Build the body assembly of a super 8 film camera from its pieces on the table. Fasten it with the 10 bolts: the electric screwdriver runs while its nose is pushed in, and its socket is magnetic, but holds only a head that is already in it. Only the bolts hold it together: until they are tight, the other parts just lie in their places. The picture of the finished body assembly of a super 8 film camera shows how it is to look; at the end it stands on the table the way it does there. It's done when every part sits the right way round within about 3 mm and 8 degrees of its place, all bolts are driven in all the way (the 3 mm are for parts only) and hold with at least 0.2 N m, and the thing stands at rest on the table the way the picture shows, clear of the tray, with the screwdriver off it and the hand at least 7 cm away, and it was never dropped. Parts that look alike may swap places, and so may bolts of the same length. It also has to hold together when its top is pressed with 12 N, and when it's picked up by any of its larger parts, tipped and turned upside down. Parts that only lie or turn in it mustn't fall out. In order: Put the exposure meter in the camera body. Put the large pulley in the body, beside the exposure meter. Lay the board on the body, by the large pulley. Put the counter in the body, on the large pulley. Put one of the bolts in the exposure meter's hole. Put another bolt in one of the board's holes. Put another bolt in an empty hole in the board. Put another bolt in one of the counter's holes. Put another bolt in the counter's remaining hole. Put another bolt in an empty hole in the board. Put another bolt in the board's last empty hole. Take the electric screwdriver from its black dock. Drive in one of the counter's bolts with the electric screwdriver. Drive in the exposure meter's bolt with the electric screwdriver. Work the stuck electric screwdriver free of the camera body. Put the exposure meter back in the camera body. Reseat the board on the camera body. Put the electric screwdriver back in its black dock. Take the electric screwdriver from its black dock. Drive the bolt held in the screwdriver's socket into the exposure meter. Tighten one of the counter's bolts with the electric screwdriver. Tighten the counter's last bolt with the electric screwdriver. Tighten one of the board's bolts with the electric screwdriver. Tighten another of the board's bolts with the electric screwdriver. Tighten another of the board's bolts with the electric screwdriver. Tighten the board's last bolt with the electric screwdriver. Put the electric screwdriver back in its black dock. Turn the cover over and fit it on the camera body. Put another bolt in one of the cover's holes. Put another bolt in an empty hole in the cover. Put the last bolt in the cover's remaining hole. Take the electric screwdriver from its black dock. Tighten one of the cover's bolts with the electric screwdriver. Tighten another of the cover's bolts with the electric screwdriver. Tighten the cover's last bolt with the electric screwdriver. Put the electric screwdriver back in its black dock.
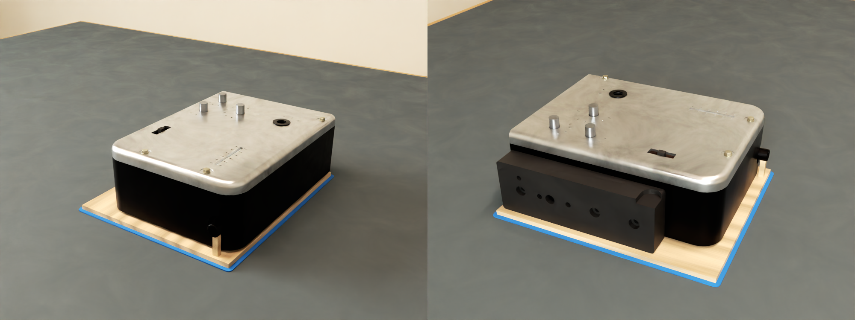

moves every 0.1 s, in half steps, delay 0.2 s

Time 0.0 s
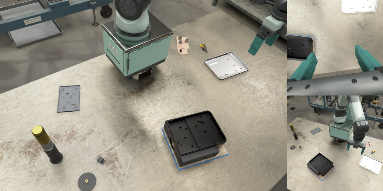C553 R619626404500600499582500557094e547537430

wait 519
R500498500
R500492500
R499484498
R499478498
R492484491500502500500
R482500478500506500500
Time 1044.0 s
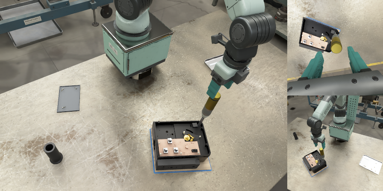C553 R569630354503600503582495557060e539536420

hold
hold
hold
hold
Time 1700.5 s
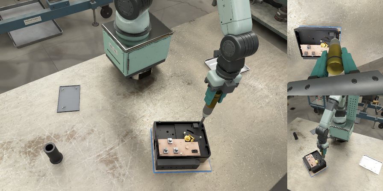C553 R572649358501600492597501526033e543538418

hold
hold
hold
hold
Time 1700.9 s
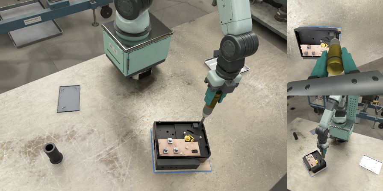C553 R572649357501600492597501526033e543538418

hold
hold
hold
hold
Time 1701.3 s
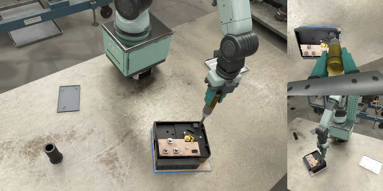C553 R572649357501600492597501526033e543538418

hold
hold
hold
hold
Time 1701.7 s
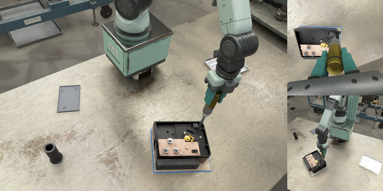C553 R572649357501600492597501526033e543538418

hold
hold
hold
hold
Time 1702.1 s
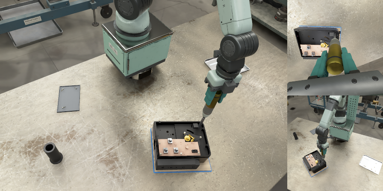C553 R572649358501600492597501526033e543538418

hold
hold
hold
hold
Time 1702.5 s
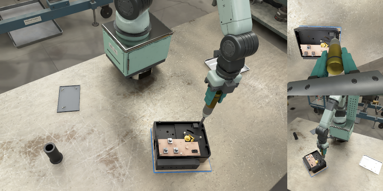C553 R572649357501600492597501526033e543538418

hold
hold
hold
hold
